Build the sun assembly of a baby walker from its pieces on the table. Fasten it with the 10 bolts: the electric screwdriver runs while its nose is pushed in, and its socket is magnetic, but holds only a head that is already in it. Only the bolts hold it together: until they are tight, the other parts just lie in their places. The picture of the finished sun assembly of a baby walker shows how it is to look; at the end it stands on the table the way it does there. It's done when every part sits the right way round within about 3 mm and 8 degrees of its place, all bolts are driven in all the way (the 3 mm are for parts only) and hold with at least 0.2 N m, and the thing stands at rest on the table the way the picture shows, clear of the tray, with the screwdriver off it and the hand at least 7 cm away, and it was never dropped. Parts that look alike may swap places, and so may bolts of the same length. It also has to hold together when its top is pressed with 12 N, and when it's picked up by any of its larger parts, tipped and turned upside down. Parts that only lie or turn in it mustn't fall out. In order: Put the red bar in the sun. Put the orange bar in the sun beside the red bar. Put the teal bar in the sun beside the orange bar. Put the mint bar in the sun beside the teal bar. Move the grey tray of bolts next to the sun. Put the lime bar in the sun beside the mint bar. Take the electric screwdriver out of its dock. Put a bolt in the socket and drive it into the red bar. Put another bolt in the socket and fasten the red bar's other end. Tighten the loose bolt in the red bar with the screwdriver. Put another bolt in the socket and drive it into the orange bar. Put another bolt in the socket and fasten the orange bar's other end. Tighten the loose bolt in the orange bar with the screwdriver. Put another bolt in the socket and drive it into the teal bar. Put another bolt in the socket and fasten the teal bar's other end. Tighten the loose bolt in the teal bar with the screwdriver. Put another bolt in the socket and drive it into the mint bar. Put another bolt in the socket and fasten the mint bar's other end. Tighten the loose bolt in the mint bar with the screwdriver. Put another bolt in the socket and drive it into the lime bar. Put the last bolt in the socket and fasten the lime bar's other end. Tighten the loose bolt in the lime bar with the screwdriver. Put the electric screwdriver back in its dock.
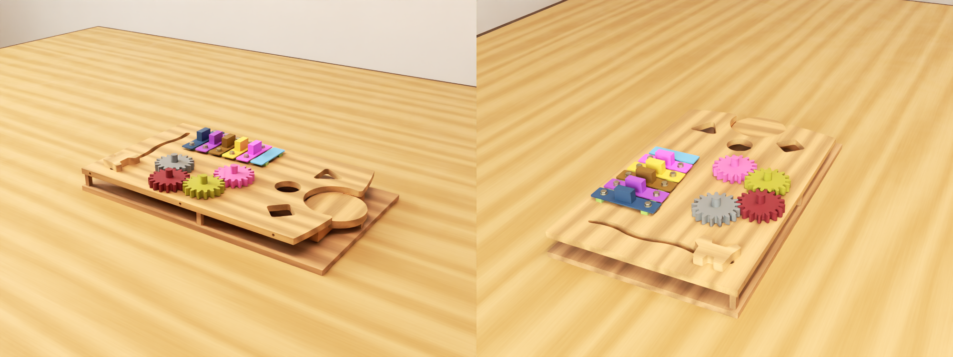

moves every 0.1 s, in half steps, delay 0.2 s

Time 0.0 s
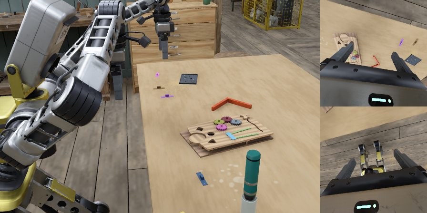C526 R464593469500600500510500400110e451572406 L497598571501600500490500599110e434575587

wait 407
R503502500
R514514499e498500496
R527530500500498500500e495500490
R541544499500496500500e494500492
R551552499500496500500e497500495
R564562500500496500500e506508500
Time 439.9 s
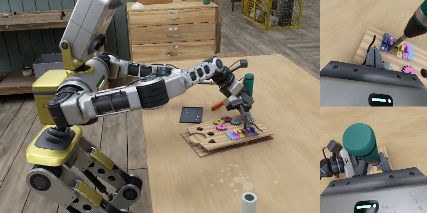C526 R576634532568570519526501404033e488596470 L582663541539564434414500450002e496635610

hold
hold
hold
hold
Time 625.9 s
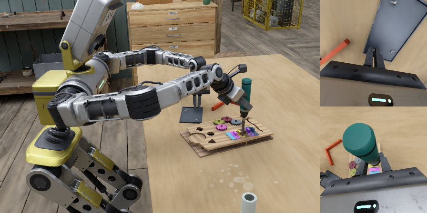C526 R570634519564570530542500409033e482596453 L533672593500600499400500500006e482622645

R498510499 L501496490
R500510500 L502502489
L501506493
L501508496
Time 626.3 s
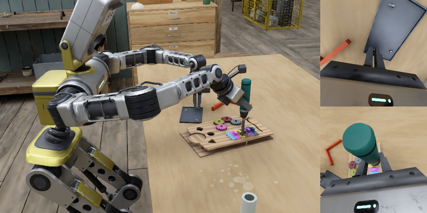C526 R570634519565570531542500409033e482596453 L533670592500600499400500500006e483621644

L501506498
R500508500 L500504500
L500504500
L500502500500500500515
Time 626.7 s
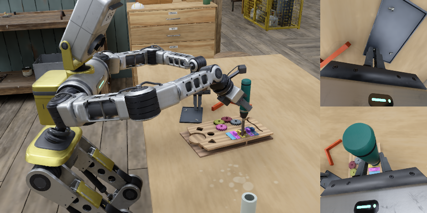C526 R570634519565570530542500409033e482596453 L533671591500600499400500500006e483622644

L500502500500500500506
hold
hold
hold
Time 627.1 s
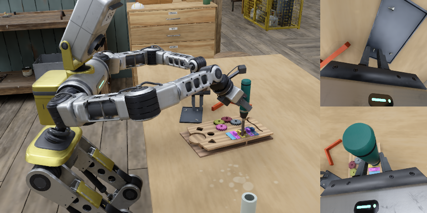C526 R570634519565570530542500409033e482596453 L533672591501600499400501500012e483622644

hold
L502492501
L502478501
R500504500 L500474503
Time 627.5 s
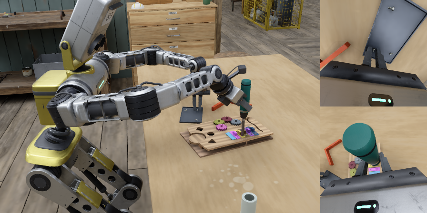C526 R570635519565570530542500409033e482596453 L533672591500600500400501500012e483622644

R500502500 L499480507
R500500500 L501492508
R500500500 L500502506
R500500500 L502508501
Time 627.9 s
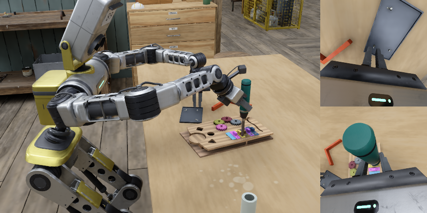C526 R570634519565570530542500409033e482596453 L533667592501600499400501500012e483620644

L500508500
L500506500500500500503
hold
L500502500500500500495
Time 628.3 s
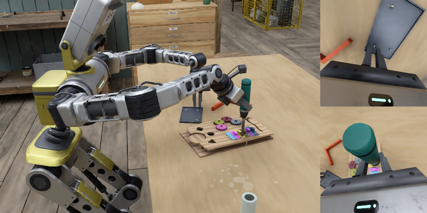C526 R570634519565570530542500409033e482596453 L533668593500600499400500500012e482621645

hold
hold
hold
hold
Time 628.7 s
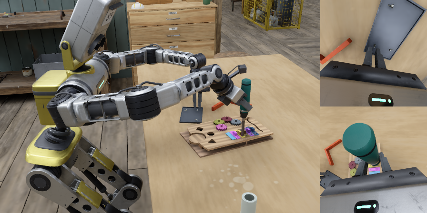C526 R570634519565570530542500409033e482596453 L533669593501600499400501500010e482621645

hold
hold
hold
hold
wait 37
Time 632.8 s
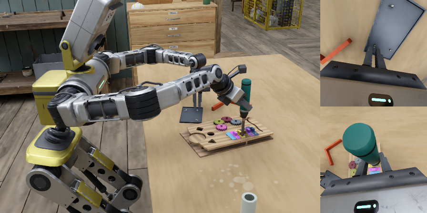C526 R570634519565570530542500409033e482596453 L533669593501600499400501500010e482621645

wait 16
L500502500
L500506500500502500500
L500510500500504500500
L499510502
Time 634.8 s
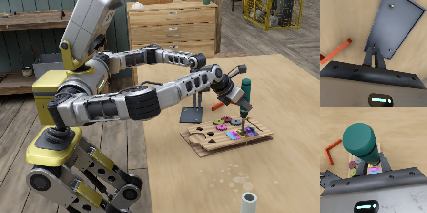C526 R570634519565570530542500409033e482596453 L533669593501600499400501500010e482621645

L499508502
L500508500
L501506498
L500504500
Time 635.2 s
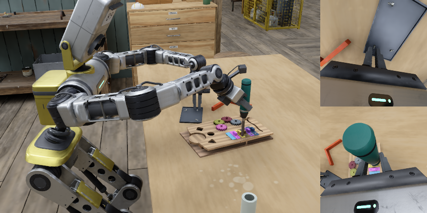C526 R570634519565570530542500409033e482596453 L533671593501600499400501502010e482622645

L500504500
hold
L500502500
hold
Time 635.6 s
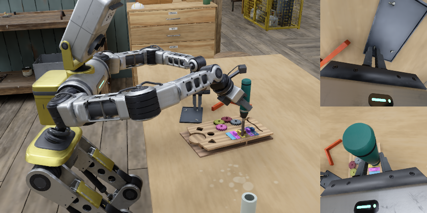C526 R570634519565570530542500409033e482596453 L533672593501600499400501502010e482622645

L500502500500500500490
hold
hold
hold
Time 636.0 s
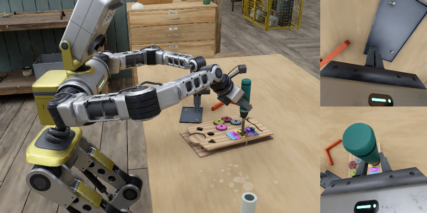C526 R570634519565570530542500409033e482596453 L533672593501600499400501502002e482622645

hold
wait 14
L500500500
L501488498
L503472497497498497500
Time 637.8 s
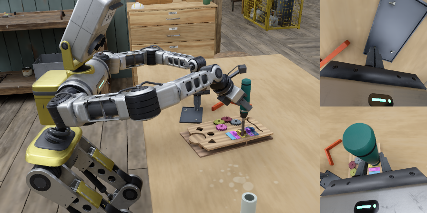C526 R570634519565570530542500409033e482596453 L533672593501600499400501502002e482622645

L512464486490492494500
L523466477479484490500
L538468459474482488500
L550470446472482486500
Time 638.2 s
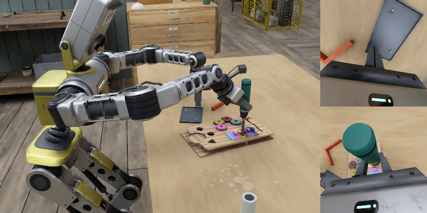C526 R570634519565570530542500409033e482596453 L537665589507599489400506493002e482620645

L559472432472482489500
L567474423472482489500
L571478422474484490500
L574482424474486490500
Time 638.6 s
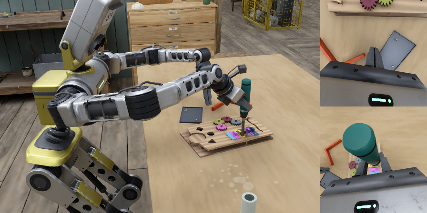C526 R570634519565570530542500409033e482596453 L548659576516595472403511480002e487621639

L574486421474484490500
L574490419473484492500
L573498420471486493500
L570504426470484492500
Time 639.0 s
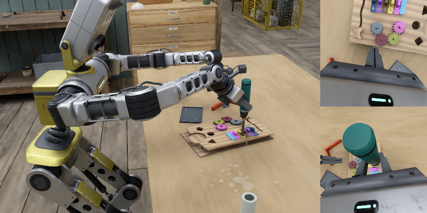C526 R570634519565570530542500409033e482596453 L565656558525586456406511467002e494623625

L562508435470484492500
L553512445468486494500
L537522461470486495500
L522526474473488495500
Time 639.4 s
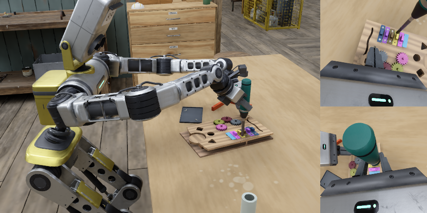C526 R570634519565570530542500409033e482596453 L578657544534573441411505455002e498627613

L512524486481492497500
L504520495
L501514498
L500508500
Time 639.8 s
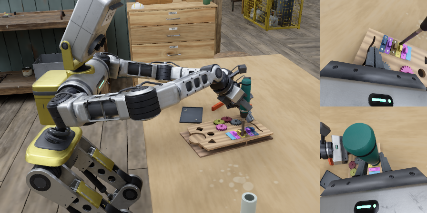C526 R570634519565570530542500409033e482596453 L582662540540564434414500449002e497633611

hold
L500504500
L500504500
hold
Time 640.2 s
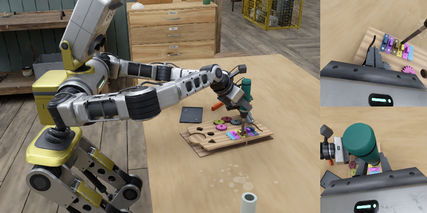C526 R570634519565570530542500409033e482596453 L582664540540564434414501449002e497634611

hold
hold
hold
hold
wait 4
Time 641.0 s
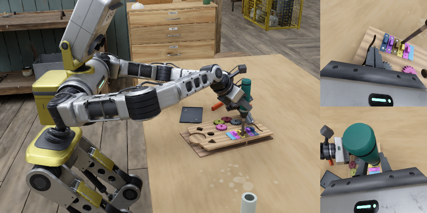C526 R570634519565570530542500409033e482596453 L582664540540564434414501449002e497634611

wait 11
R500500500499498502500 L500502500
R500500500499494502500 L500504500
R500500500500492500500 L500506500
R500498500500492500500
L500506500
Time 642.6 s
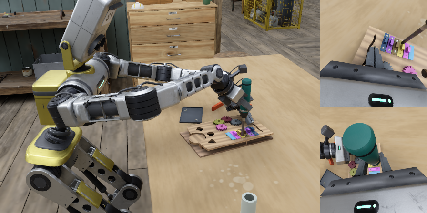C526 R570634520563570533546500411033e482597453 L582664540540564434414501449002e497634611

R500496500
R500494500
R500490500
R500486500
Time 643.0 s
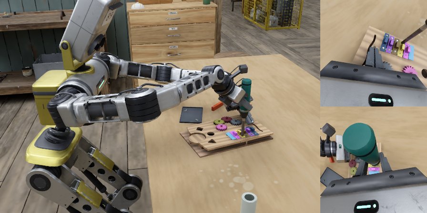C526 R570634520563570534548500412033e482597453 L582664540540563434414501449002e497634611

R500484500
R500490500
hold
hold
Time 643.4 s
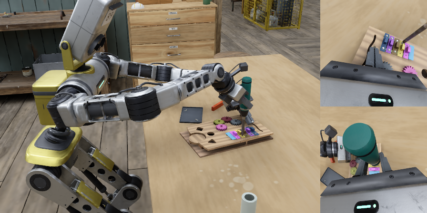C526 R570632520563570534547500412033e482596453 L582664540540563434414501449002e497634611

hold
L498492499
L497476500
L480456498
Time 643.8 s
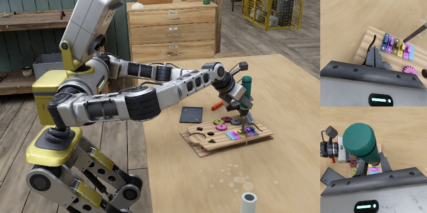C526 R570632520563570534547500412033e482596453 L582664540540564434414501449002e497634611

L456450499
R497486503 L431460500
R496470505 L415472500
R486452517 L413482499
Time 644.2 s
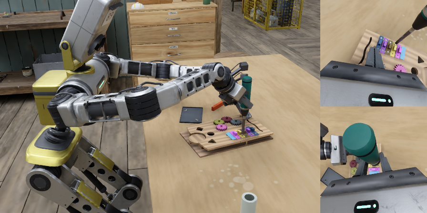C526 R570632520562570534548500412033e482596453 L575655540540564434414501449002e495632620

R472446532500502500500 L422488498
R461446554 L429490499e480492541
R452450567500502500500 L433488500499502502500
R447454570 L446490514493510499500
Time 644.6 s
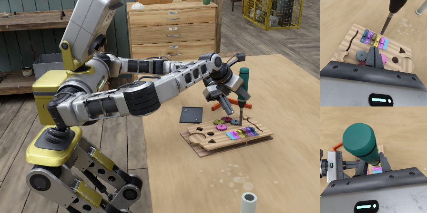C526 R566622525563571533547500412033e481590456 L557651540540564434414501449002e489631632

R444458570501502498500 L461494532484520497500
R441462573 L469498553479526497500
R440466575500502500500e492458546 L469500566476526495500
R441472576 L466498572474526493500
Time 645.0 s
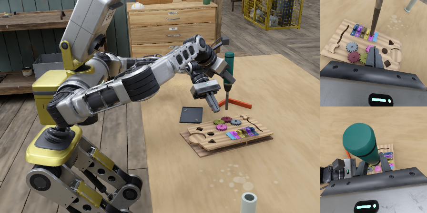C526 R554612540563570533545500411033e480581463 L546649545534558426409498458002e481634642

R441478576498502499500 L465496573474526493500
R445486569 L468498567476526495500
R453496560 L467498559476526495500
R467510543500502500500 L473498540474524493500
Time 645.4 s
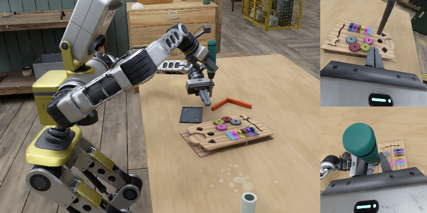C526 R541607557564570531544500410033e479574475 L539649560520541411403496476002e469640652

R476522530 L477500520473522492500
R487524515 L483502501477520493500
R495518503503500500500 L489502488483514495500
R500510497 L495502485
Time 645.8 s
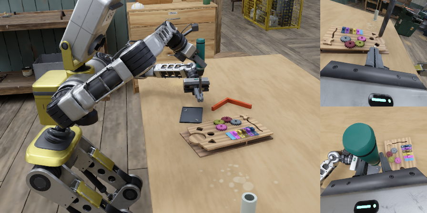C526 R534611566564570530543499410033e479573480 L533649567504520402400500496002e465646651

R500506497500500500500 L498502490498502499500
R498502499 L500502494
R498502499 L500500494
hold
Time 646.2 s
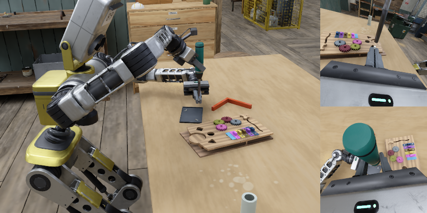C526 R534613566564570531543500410033e479574479 L532649565501517401400501499002e466648650

hold
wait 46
R500500500
R499506502
R499510502
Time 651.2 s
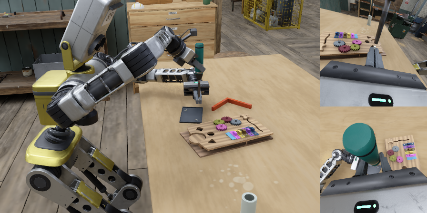C526 R534613566564570531543500410033e479574479 L532649565501517401400501499002e466648650

R499508502
R499504502
R499502502
hold
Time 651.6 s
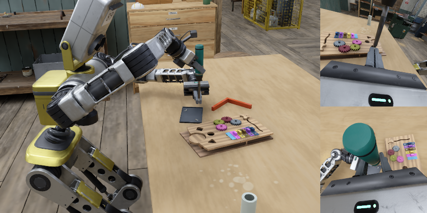C526 R534615566564570531543500410033e480575480 L532649565501517401400501499002e466648650

R498500499
R498500499
hold
R501500498
hold
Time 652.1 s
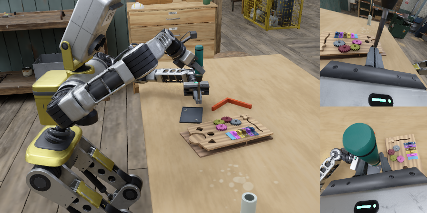C526 R534616566564570531543500410033e480575479 L532650565501517401400501499002e466648650

hold
R499500502
hold
R500500500
hold
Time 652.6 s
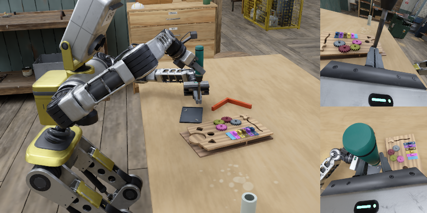C526 R534616566564570531543500410033e480575480 L532649565501517401400501499002e466648650

R498500499
R498502499
R500504500
R500508500
R500512500
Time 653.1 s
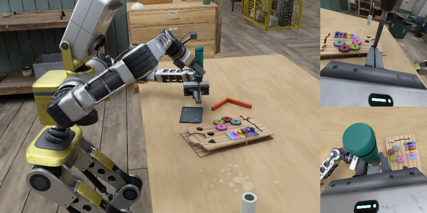C526 R534616566565570531543500410033e480575479 L532650565501517402400501499002e466648650

R500514500
R500510500
R500506500
R500500500
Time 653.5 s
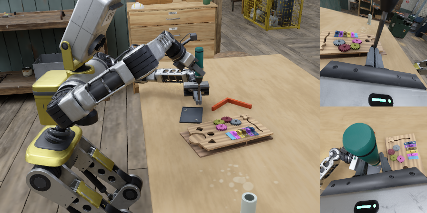C526 R534618566565570531543500410033e480575479 L532650565501518402400500499001e466648650

R500496500
R500496500
R500498500
R500498500
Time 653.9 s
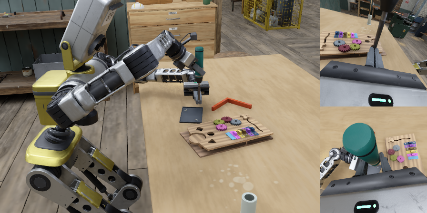C526 R534617566565570531543500410033e480575479 L532650565501517402400501499002e466648650

hold
hold
hold
hold
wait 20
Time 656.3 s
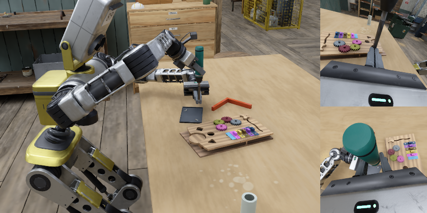C526 R534616566564570531543500410033e480575479 L532649565501517401400501499002e466648650

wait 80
L500500500500500500514
hold
hold
hold
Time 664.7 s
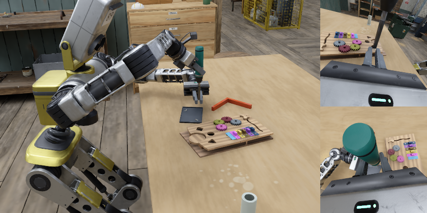C526 R534617566564570531543500410033e480575479 L532649565501517401400501499016e466648650

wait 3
R500490500
R500480500
R501470496 L499500510501500498500
R506466490 L500498524503500497500
R518470476 L500500524511502488500
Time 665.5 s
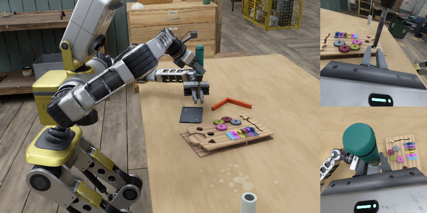C526 R534614566564570531543500410033e479574479 L532650565501517401400501499016e466648650

R530482463 L499504513518506479500
R538496454 L499506504524508476500
R543504450500502500500 L499508504525508474500
R546508450 L497506503525510474500
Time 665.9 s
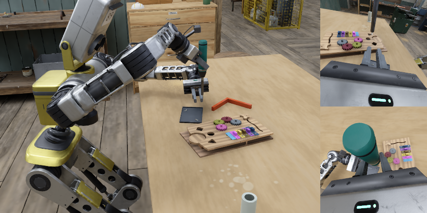C526 R539609560564570531543500410033e479575474 L532650569501527404401512502016e466644651

R545510452 L499508502524510476500
R545514449 L500508500524512476500
R545518449e502518473 L498508499524514476495
R543520450 L500510497524514476500
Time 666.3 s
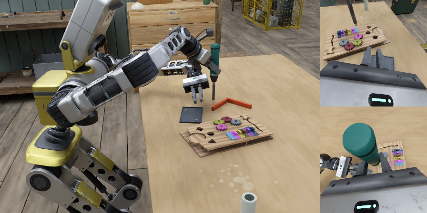C526 R549612549564570530542500409033e481580468 L532652569501544410405529513016e469641651

R541522453 L500510497523514477500
R538524456 L498510496524516479500
R534528461500500500500 L497510495524516479500
R529528464 L497510495523518480500
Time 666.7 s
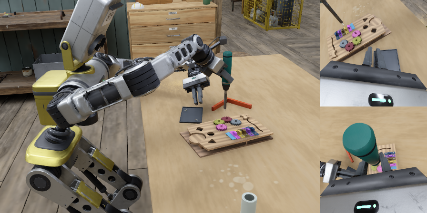C526 R560618537564570530543500409033e482585463 L532654569501562421416543533011e472638650

R525528469 L498512496523520480500
R521528476 L498512496524520481500
R514528483 L498512496524520481500
R505526491500500500500 L500512494523520483500
